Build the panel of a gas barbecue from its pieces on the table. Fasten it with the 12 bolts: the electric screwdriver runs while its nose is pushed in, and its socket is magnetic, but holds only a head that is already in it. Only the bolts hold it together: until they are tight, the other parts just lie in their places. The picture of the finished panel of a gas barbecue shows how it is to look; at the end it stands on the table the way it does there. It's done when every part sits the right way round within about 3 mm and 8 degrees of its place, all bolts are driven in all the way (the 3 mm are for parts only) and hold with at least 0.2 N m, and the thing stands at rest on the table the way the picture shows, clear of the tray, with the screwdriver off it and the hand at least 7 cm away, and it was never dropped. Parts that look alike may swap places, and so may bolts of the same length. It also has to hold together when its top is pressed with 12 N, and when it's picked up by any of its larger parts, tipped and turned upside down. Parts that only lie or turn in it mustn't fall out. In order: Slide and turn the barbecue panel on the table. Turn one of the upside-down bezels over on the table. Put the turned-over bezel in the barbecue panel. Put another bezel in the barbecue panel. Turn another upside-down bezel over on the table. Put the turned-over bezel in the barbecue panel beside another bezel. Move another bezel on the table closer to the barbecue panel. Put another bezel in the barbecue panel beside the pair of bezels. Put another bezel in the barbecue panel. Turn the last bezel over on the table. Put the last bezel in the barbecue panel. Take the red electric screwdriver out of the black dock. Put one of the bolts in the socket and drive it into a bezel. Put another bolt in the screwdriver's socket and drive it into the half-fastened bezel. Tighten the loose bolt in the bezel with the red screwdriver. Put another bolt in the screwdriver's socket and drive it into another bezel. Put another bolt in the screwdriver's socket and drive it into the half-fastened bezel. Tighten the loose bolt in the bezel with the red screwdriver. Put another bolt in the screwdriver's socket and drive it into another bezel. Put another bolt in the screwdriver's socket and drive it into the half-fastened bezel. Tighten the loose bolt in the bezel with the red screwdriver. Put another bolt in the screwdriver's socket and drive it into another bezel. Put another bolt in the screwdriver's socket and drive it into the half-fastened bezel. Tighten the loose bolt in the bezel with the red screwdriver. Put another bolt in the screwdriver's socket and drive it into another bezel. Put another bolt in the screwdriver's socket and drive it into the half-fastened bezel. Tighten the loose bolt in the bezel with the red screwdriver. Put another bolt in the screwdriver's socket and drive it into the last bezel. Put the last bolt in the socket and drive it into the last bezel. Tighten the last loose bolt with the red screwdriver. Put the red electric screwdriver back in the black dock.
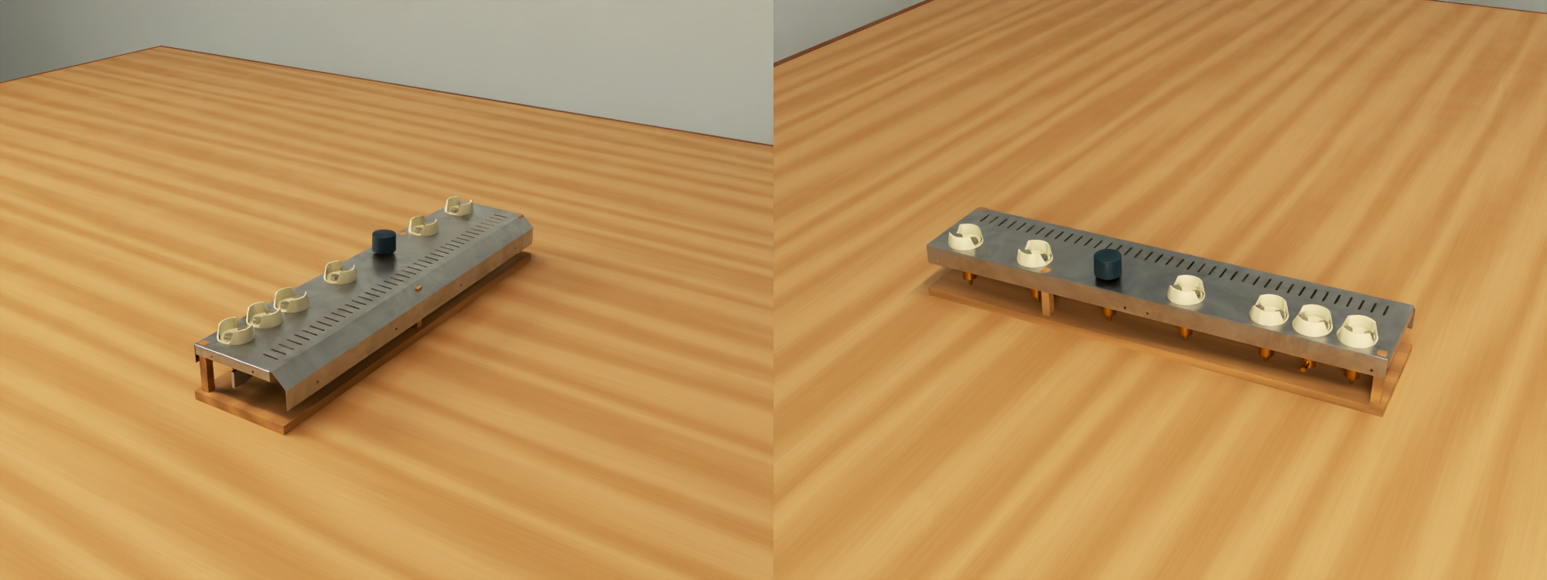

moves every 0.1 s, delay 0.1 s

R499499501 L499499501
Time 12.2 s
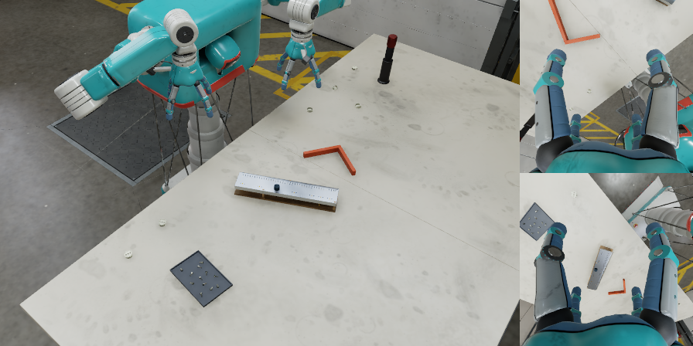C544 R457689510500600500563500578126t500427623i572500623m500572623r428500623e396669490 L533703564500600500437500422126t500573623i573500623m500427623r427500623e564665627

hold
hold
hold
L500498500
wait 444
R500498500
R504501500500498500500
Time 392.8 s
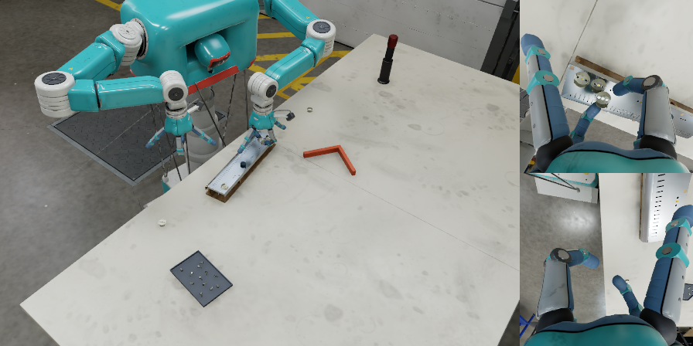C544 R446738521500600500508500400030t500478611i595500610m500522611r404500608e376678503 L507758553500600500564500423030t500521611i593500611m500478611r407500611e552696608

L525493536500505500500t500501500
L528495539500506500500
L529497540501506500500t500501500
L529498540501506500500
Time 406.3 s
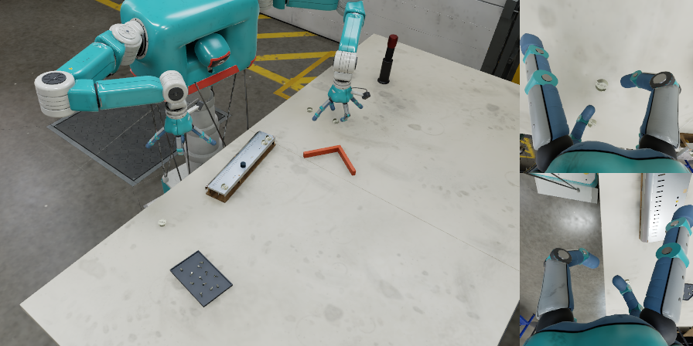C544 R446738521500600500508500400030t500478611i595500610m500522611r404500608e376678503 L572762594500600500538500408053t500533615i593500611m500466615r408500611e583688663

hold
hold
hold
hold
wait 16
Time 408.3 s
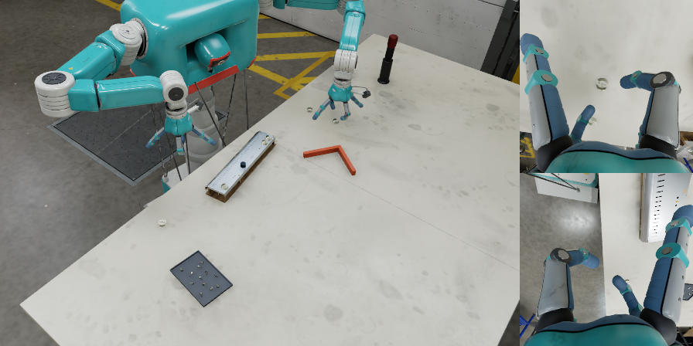C544 R446738521500600500508500400030t500478611i595500610m500522611r404500608e376678503 L573762594500600500538500408053t500533614i593500611m500466615r408500612e583687663

hold
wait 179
L497499502t500497499m500505498
L494499505500501500500t500493497i498500501m500511496r503500502
L488498511500503500500t500490495i496500503m500516493r505500503
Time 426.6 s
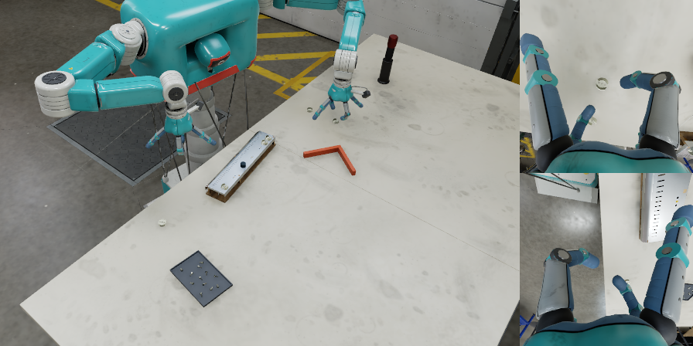C544 R446738521500600500508500400030t500478611i595500610m500522611r404500608e376678503 L572762594500600500538500408051t500532614i593500611m500467615r408500612e583687663

L480498517500504500500t500492496i495500504r506500504
L472499523500506500500t500492494i495500504m500511492r505500503
L467499528500507500500t500494497i494500504m500507495r504500503
L466499528500507500500t500503503i505500496m500493504r490500493
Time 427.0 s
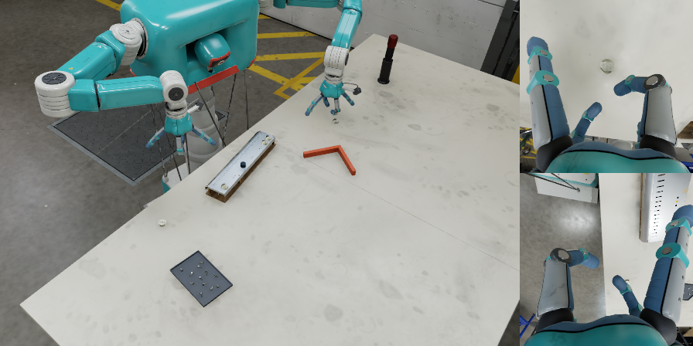C544 R446738521500600500508500400030t500478611i595500610m500522611r404500608e376678503 L564762601500600500532500405025t500521608i589500615m500483607r414500616e583686668

L469500524500507500500t500505504
L477501518500505500500
L486501512500503500500i505500496
L493500507
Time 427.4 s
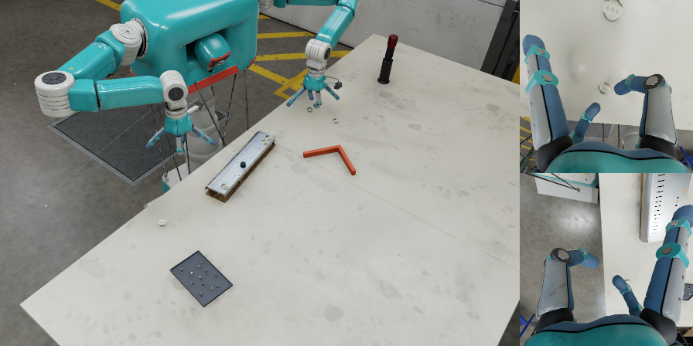C544 R446738521500600500508500400030t500478611i595500610m500522611r404500608e376678503 L551763611501600500523499403032t500523611i593500612m500478611r405500610e583687673

L497499503
hold
Li501500499
hold
Li501500499
Li502500498
hold
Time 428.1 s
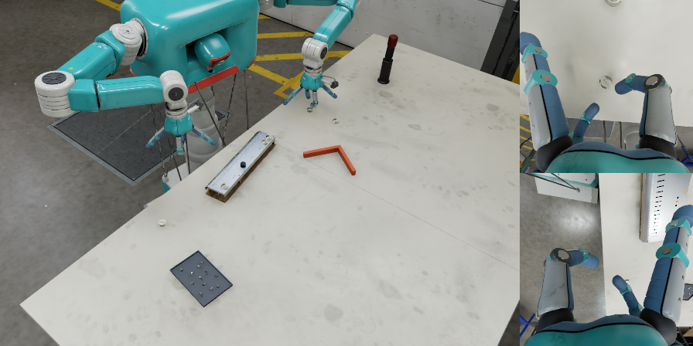C544 R446738521500600500508500400030t500478611i595500610m500522611r404500608e376678503 L550763613501600500522500402034t500524611i595500610m500476611r404500609e583687674

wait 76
L499499501500502500500
L499500501500506500500
L500502501500510500500
L500505501500516500500e500499497
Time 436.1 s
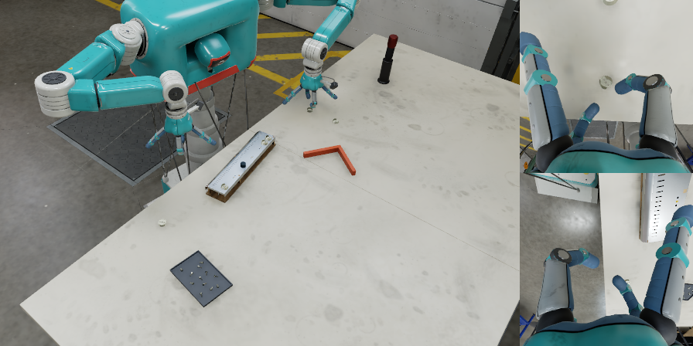C544 R446738521500600500508500400030t500478611i595500610m500522611r404500608e376678503 L549763613501600500516500401034t500524611i595500610m500476611r404500609e583687673

L500507501500522500500
L500507500500525500500
L500508500500524500500
L499509500500519500500
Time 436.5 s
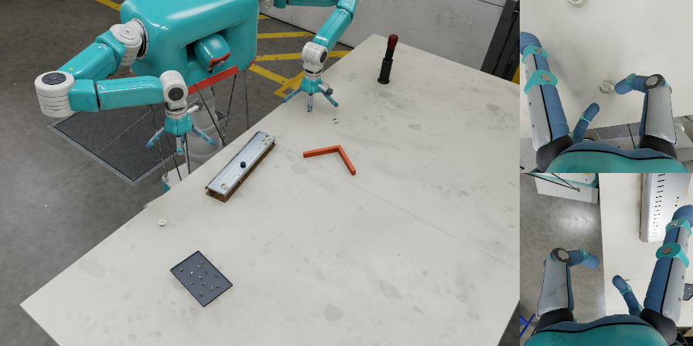C544 R446738521500600500508500400030t500478611i595500610m500522611r404500608e376678503 L550767613500600500483500401034t500524611i595500610m500476611r404500609e583688672

L500510501500513500500
L500510501500507500500
L500509501
L499506500
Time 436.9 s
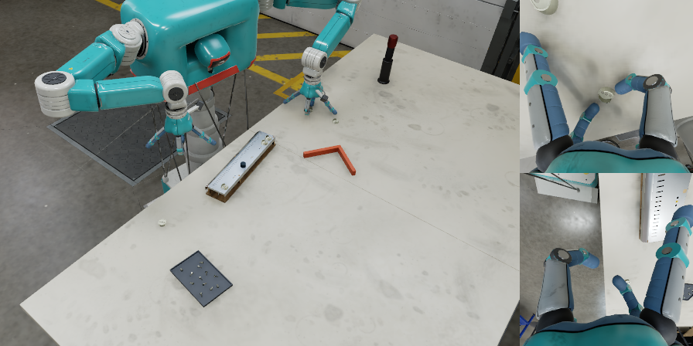C544 R446738521500600500508500400030t500478611i595500610m500522611r404500608e376678503 L550772613500600500467500406034t500524611i595500610m500476611r404500609e583690671

L499503500t500495500i501500499m500505500
Lm500504501
hold
Lt500497501m500504501
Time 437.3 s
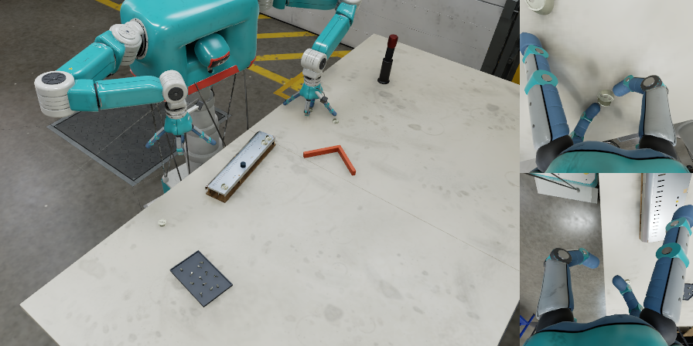C544 R446738521500600500508500400030t500478611i595500610m500522611r404500608e376678503 L550773613501600500467500406028t500520610i594500610m500478610r404500609e583691671

Lm500504501
Lt500497501m500504501
Lm500504501
Lt500497501m500504501
Lt500497501m500504501
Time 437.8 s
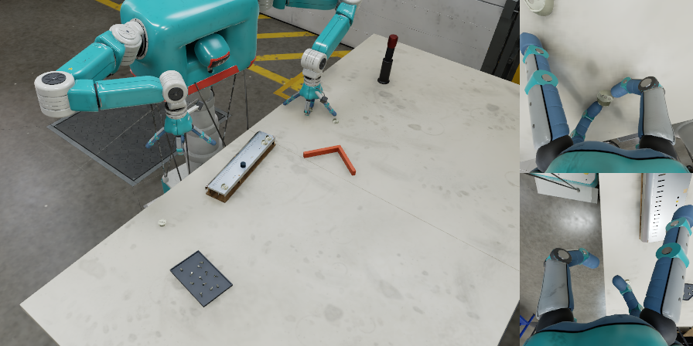C544 R446738521500600500508500400030t500478611i595500610m500522611r404500608e376678503 L550773613500600500467500406022t500517611i594500610m500482611r404500609e583691671

Lt500496500m500505500
Lt500501500m500501500
Lt500499499i501500499m500503498r501500501
Li499500501m500504498r505500504
Li497500502m500503499
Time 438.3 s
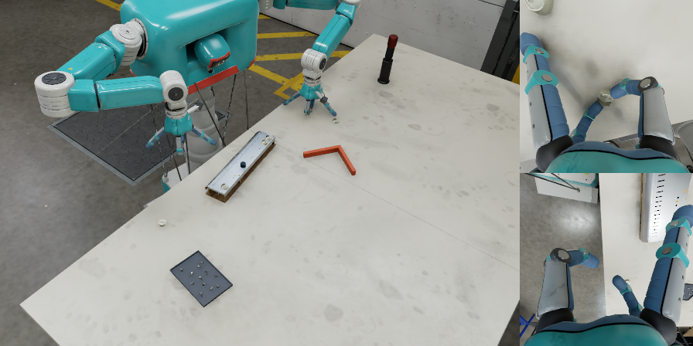C544 R446738521500600500508500400030t500478611i595500610m500522611r404500608e376678503 L550773613500600500467500406018t500516610i594500611m500484610r405500609e583691671

Li496500503r505500504
Li496500503r505500504
Li495500504
Lr505500504
Li495500504
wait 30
L500501501
L500500501
L500498501r505500504
L500496500t500498499
L499491499500499500500m500503499r505500504
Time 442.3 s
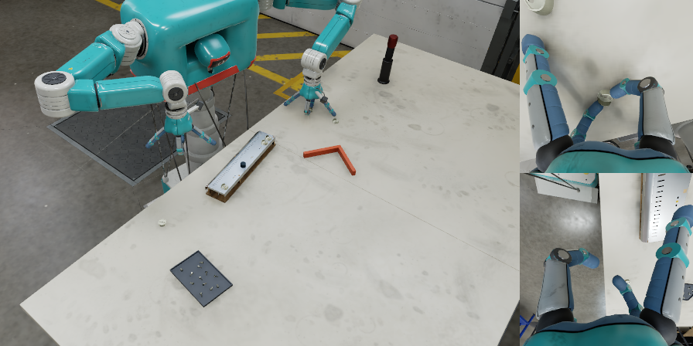C544 R446738521500600500508500400030t500478611i595500610m500522611r404500608e376678503 L550773613500600500467500406018t500516611i592500612m500484610r407500612e583691671

L496486497500498500500
L491482490500495500500i498500502m500504498
L486480481500491500500r500500499
L480482472500487500500r499500499e498498467
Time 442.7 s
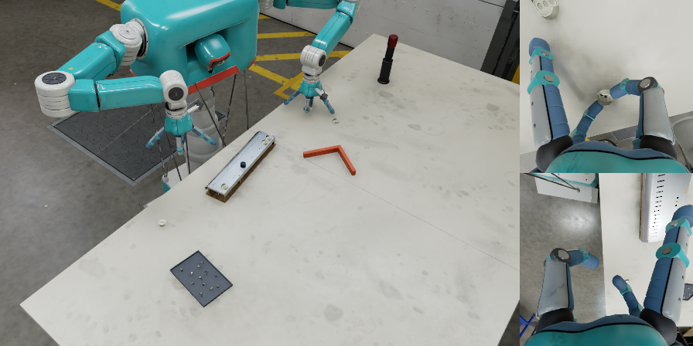C544 R446738521500600500508500400030t500478611i595500610m500522611r404500608e376678503 L548768611500600500470500405018t500516610i588500615m500484611r412500615e583690669

L475484467500484500500i501500499r501500500
L473487464500482500500r504500503
L471489463500481500500
L471489463500481500500r504500502
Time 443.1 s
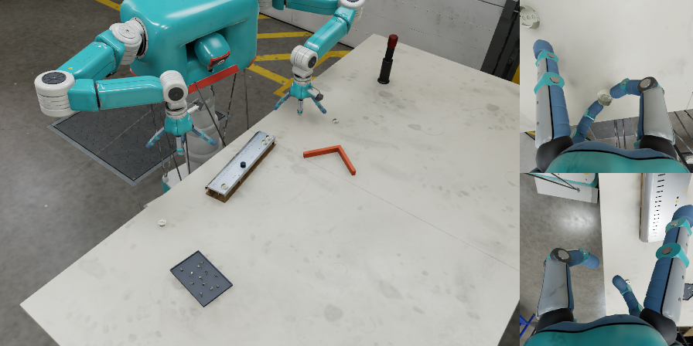C544 R446738521500600500508500400030t500478611i595500610m500522611r404500608e376678503 L538762597500600500493500400018t500516611i586500617m500484611r413500616e581690653

L472489463500482500500r501500500
L473491462499482500500
L472492461499481500500r501500500
L472494461500481500500r501500501
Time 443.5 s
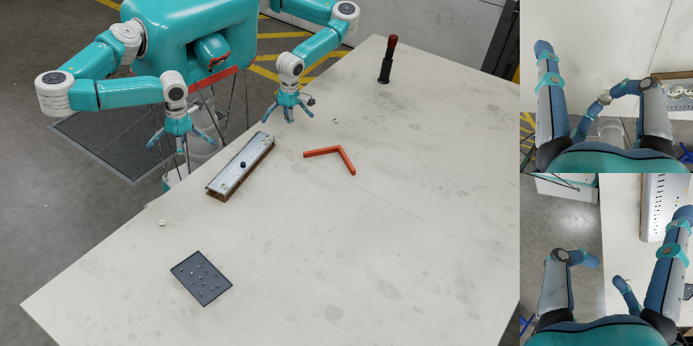C544 R446738521500600500508500400030t500478611i595500610m500522611r404500608e376678503 L526758580500600500521500402018t500516610i586500617m500484611r416500618e574693633

L473495462500482499500e473500462
L472496463499482500500
L472498463499482500500
L475499467500484500500
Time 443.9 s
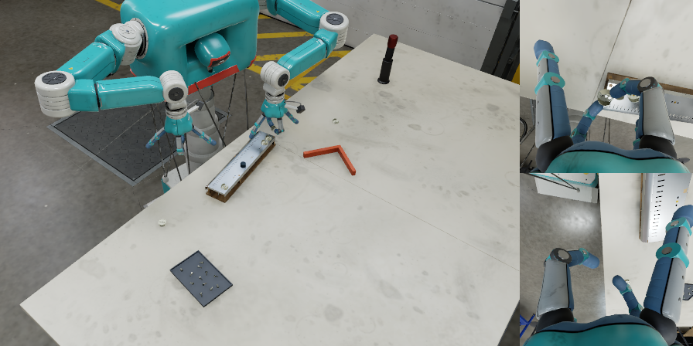C544 R446738521500600500508500400030t500478611i595500610m500522611r404500608e376678503 L514757563500600500548500412018t500516610i586500617m500484611r417500618e562694616

L479499473500487500500
L485499482499491500500
L491500490499494500500
L496500496
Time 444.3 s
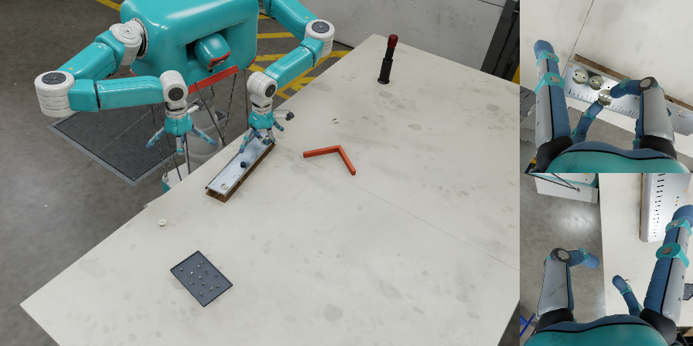C544 R446738521500600500508500400030t500478611i595500610m500522611r404500608e376678503 L505757551500600501565500424018t500516610i586500617m500484611r417500618e550695606

hold
hold
hold
hold
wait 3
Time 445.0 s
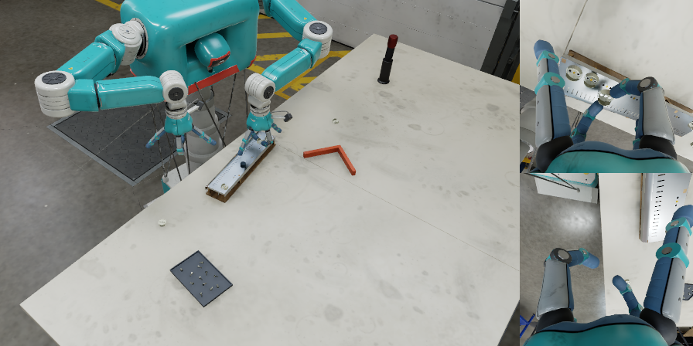C544 R446738521500600500508500400030t500478611i595500610m500522611r404500608e376678503 L504757550500600500566500425018t500516610i586500617m500484611r417500618e549696606

hold
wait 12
Lt500498499
hold
hold
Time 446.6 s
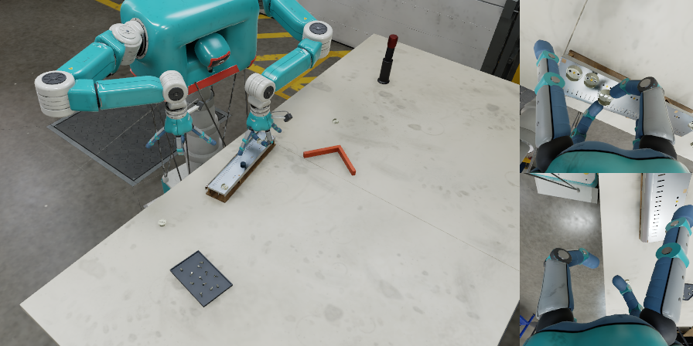C544 R446738521500600500508500400030t500478611i595500610m500522611r404500608e376678503 L504757550500600500566500425018t500516611i586500617m500484611r417500618e549696606

hold
hold
hold
hold
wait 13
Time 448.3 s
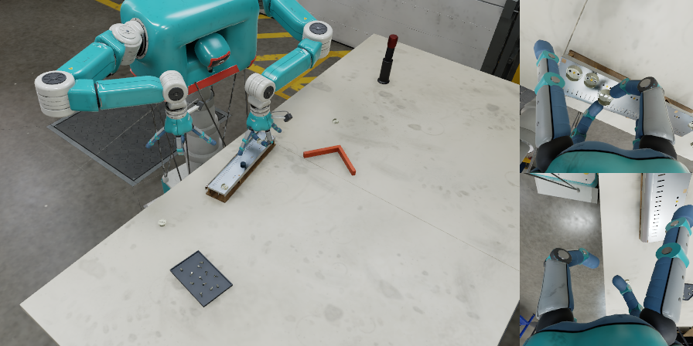C544 R446738521500600500508500400030t500478611i595500610m500522611r404500608e376678503 L504757550500600500566500425018t500516611i586500617m500484611r417500618e549696606

hold
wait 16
L500499500t500498500
L500501500t500499500m500503498r498500499
L500504500i504500497r497500498
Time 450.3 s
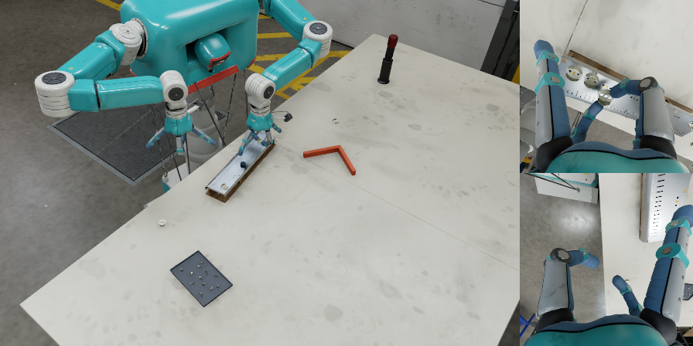C544 R446738521500600500508500400030t500478611i595500610m500522611r404500608e376678503 L504758550500600500566500425018t500516611i586500617m500485611r417500618e549696606

L500508499i505500496m500502499r496500498
L500509499500501500500i505500496r496500497
L500506500i505500496
L500504501i505500496r495500496
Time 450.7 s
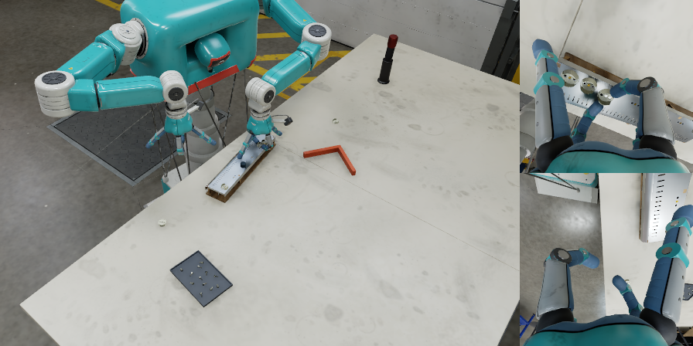C544 R446738521500600500508500400030t500478611i595500610m500522611r404500608e376678503 L504761549500600500566500425018t500516611i587500616m500485611r412500616e548698606

L500502501i505500496m500501499
L500501501
hold
Li504500497
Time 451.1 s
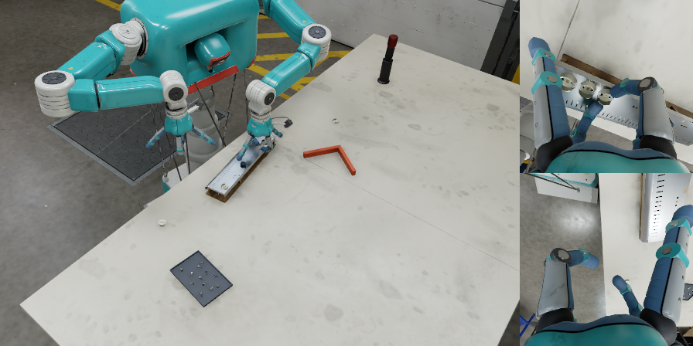C544 R446738521500600500508500400030t500478611i595500610m500522611r404500608e376678503 L504763549500600500566500425018t500516611i589500614m500484611r409500613e548699606

Lr498500498
hold
hold
hold
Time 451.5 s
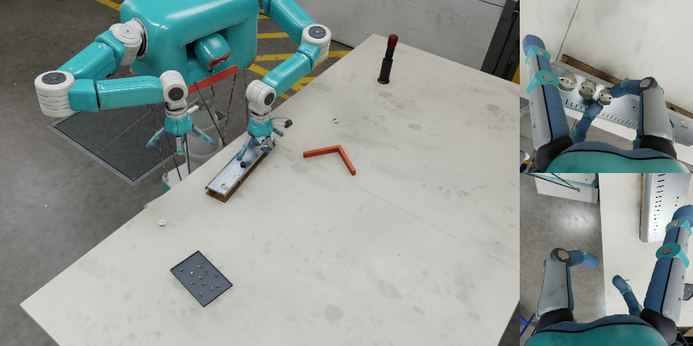C544 R446738521500600500508500400030t500478611i595500610m500522611r404500608e376678503 L504763549500600500566500425018t500516611i593500612m500484611r409500613e548699606

hold
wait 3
Lm500501500
hold
hold
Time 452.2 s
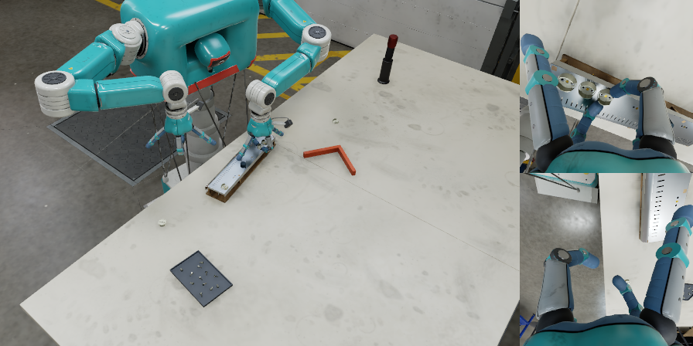C544 R446738521500600500508500400030t500478611i595500610m500522611r404500608e376678503 L504763549500600500566500425018t500516611i593500611m500484611r409500613e548699606

Lm500502499
hold
hold
hold
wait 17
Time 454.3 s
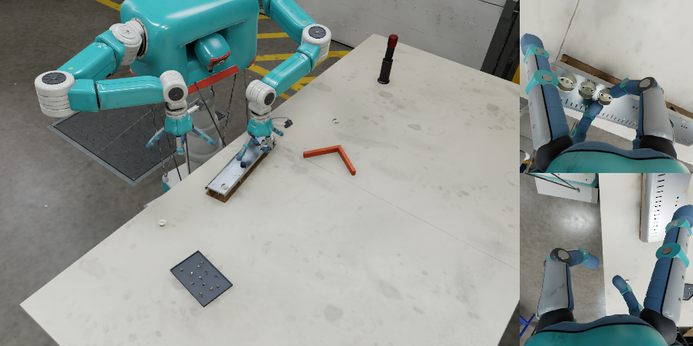C544 R446738521500600500508500400030t500478611i595500610m500522611r404500608e376678503 L504763549500600500566500425018t500516611i593500611m500484611r409500613e548699606

hold
hold
L499499500
hold
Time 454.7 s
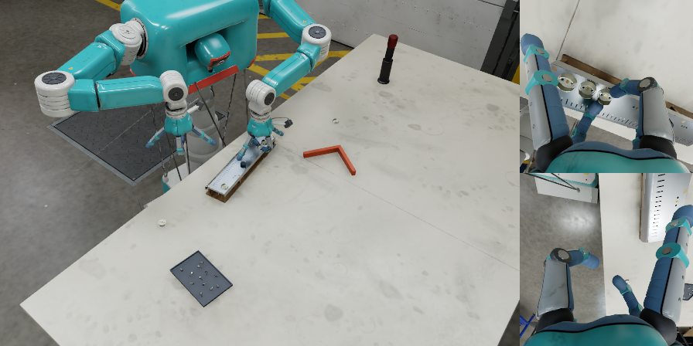C544 R446738521500600500508500400030t500478611i595500610m500522611r404500608e376678503 L504763549500600500566500425018t500516611i593500611m500485611r410500614e548699606

hold
hold
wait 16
L499499501
L499499501500500499500
